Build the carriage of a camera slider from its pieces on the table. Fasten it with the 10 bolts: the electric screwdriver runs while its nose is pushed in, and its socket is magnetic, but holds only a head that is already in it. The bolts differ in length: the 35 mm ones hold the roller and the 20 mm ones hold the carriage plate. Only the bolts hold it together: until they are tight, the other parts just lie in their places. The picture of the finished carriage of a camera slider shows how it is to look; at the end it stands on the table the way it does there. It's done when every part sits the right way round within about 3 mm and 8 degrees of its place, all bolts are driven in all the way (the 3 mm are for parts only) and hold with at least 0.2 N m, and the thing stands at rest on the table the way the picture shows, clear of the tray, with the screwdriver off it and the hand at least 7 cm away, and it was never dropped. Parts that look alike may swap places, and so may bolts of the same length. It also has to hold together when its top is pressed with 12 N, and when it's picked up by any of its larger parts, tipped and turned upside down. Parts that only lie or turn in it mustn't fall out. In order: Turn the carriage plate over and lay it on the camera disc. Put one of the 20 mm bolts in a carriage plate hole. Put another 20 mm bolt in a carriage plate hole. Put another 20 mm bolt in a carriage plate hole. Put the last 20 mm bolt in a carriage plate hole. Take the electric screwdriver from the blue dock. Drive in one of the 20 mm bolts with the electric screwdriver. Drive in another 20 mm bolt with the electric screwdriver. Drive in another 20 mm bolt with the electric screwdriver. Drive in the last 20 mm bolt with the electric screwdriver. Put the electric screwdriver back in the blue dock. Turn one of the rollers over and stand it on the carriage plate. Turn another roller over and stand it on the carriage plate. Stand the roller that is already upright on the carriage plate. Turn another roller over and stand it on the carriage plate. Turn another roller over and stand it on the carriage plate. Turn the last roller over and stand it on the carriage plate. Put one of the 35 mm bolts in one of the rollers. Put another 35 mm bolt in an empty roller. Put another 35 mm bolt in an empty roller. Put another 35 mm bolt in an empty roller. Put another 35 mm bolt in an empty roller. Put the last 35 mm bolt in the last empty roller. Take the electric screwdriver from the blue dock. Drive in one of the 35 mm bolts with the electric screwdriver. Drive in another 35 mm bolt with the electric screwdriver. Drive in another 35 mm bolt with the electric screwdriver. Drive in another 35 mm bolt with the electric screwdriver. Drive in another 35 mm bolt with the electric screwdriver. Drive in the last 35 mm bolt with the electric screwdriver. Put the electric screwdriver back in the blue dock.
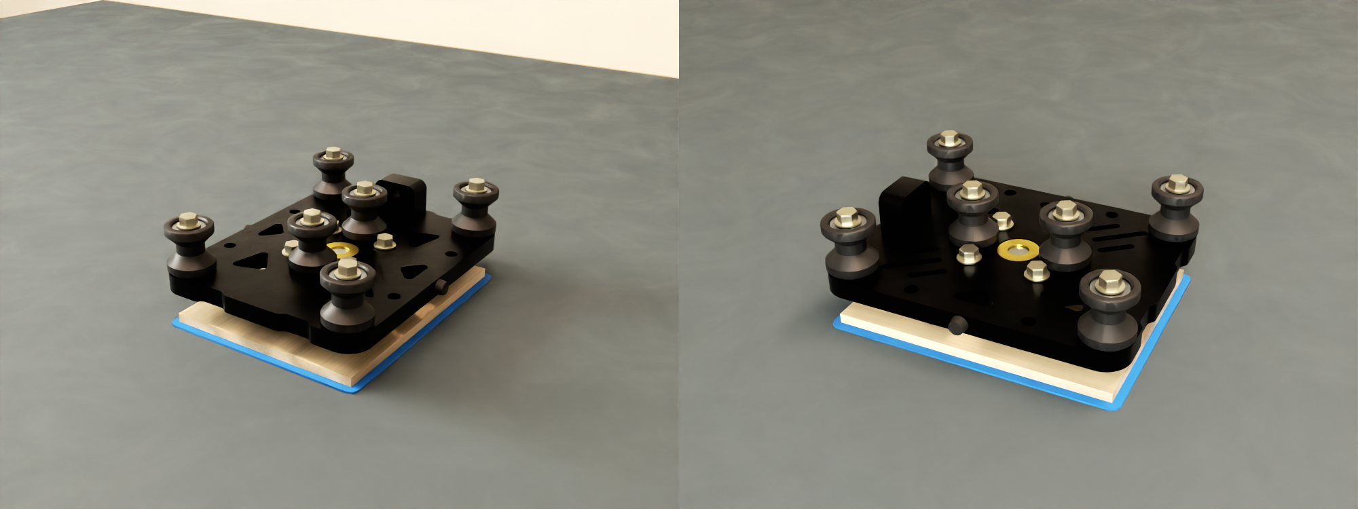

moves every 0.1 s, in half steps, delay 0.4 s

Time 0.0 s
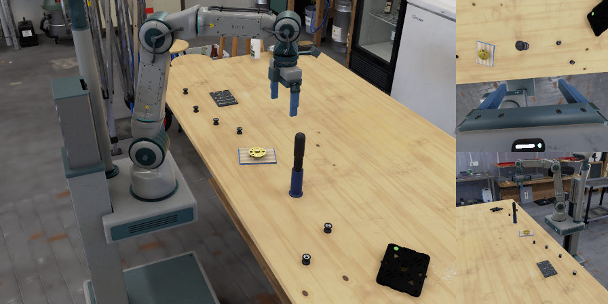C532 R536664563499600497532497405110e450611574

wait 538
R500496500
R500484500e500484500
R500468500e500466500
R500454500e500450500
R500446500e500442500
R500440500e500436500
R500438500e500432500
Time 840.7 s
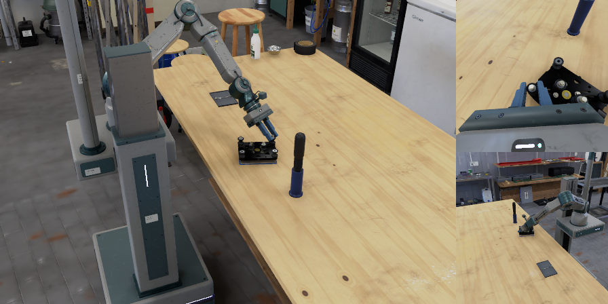C532 R543741647552570451430502428023e457642714

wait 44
R498500498500500500514
R498500498500500500507
R500500500
hold
hold
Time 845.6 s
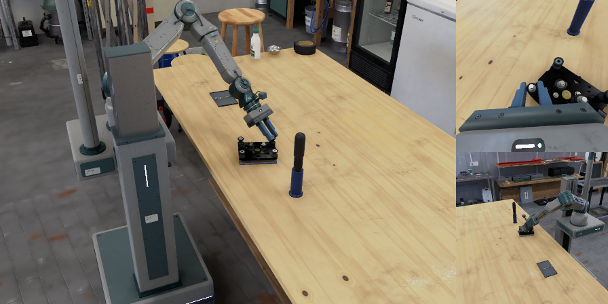C532 R543741647552570451430502428023e457642714

hold
hold
hold
hold
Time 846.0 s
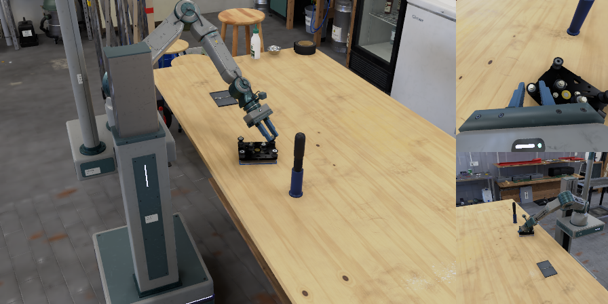C532 R543741647552570451430502428030e457642714

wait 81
R500498500
R500492500
R498482504
R495474510500498504500
R489470525501494510500
R484472541503488516500
R479476561503484520500
R472482578503482526500
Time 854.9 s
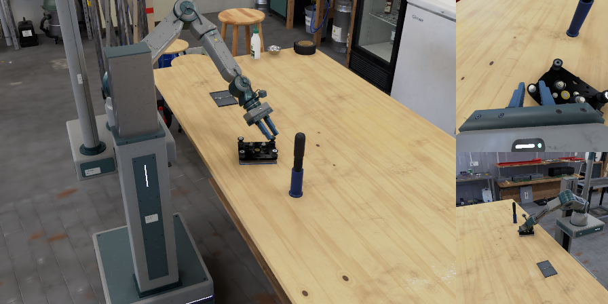C532 R542739647552571451430502428030e456640714

R469486590506480530503
R469490592506478532500e489444447
R469496592506478534491
R465502594506478534500
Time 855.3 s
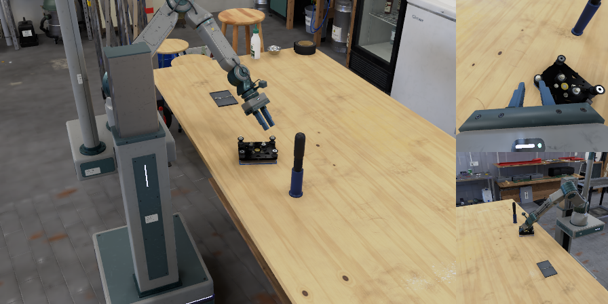C532 R539734657547577457438495422030e452628708

R465502592506478534497
R465504592506478532500
R467504594506478532497
R467506594504478534500
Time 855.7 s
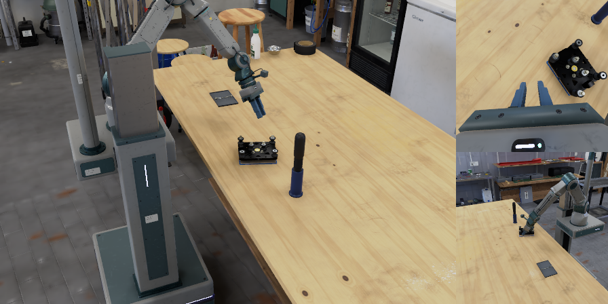C532 R531733677534588466453485413024e449616698

R467506594506478534500
R469508594506478534500
R469508594506478532500
R467510594506478532500
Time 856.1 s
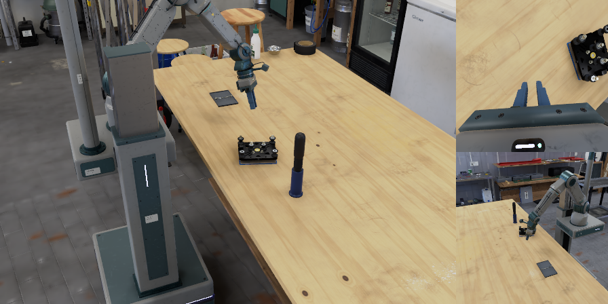C532 R524733697518595474472479406018e451613692

R465510592506478532503
R465510592506478534500
R467512592506478534500e537558522
R469516592506478532496
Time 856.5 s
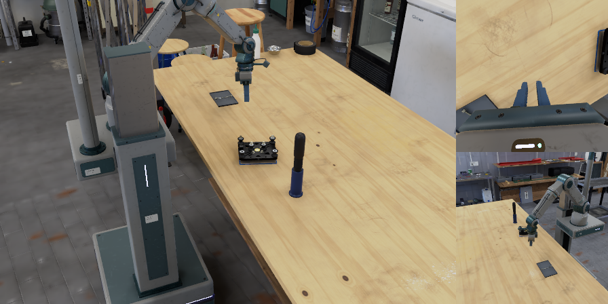C532 R516735717499598478492478403018e456618693

R469518592506478532500
R465522596506476532500
R467526590506478530500
R470530582504482528500
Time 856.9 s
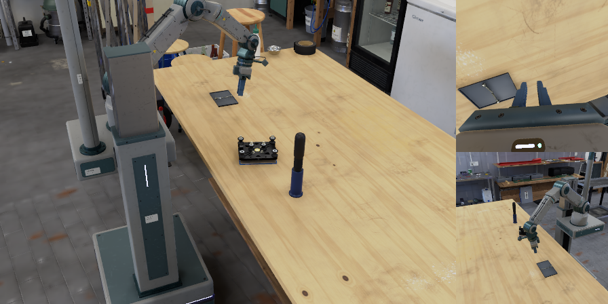C532 R509737736479596480513482402021e462628698

R478530565503484524500
R483532547503488516500
R487528527503494510500
R495520510
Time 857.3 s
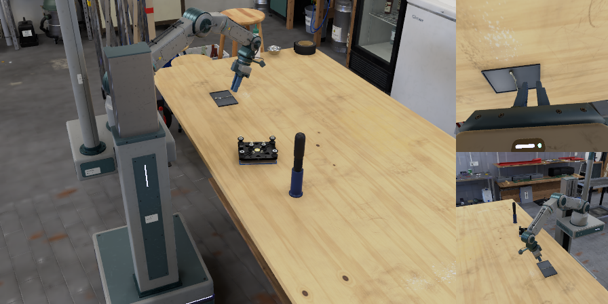C532 R501742755462590478532490406017e468646706

R500514504
R500506502
hold
hold
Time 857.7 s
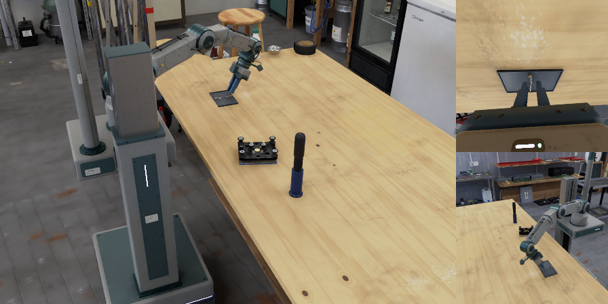C532 R498748764454586476539496408017e470664712

hold
hold
hold
hold
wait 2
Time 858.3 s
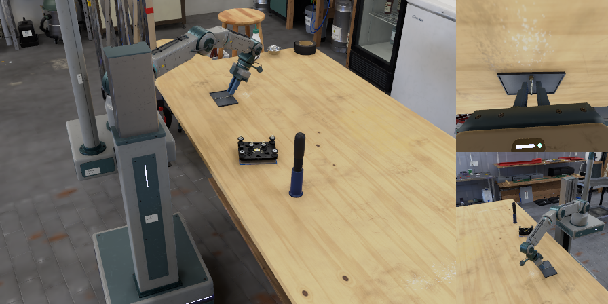C532 R498749764454586477539496408017e470666713

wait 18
R500502500
R500508500
R500512500
R498514500
R500512500
R500510500
R500508500
hold
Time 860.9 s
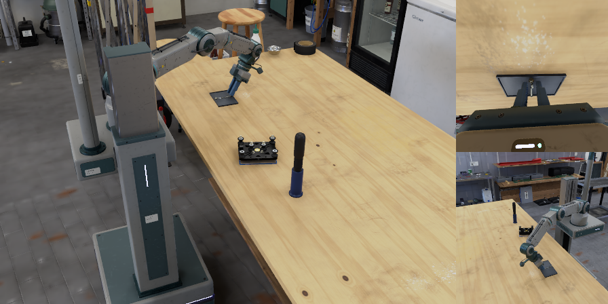C532 R498751764454586476539496408017e470667713

hold
R500500500500500500483
hold
hold
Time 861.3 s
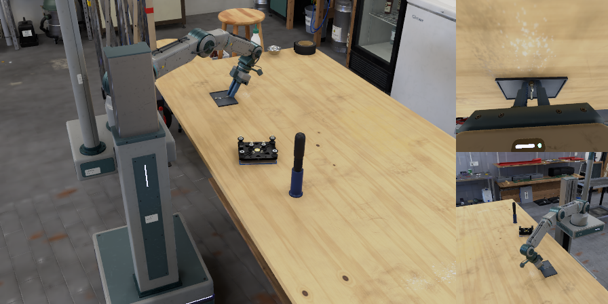C532 R498752764454586477539496408017e470669713

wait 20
R500498500
R500492500
R502484498
R504474492500502498500
R507468482498504494500
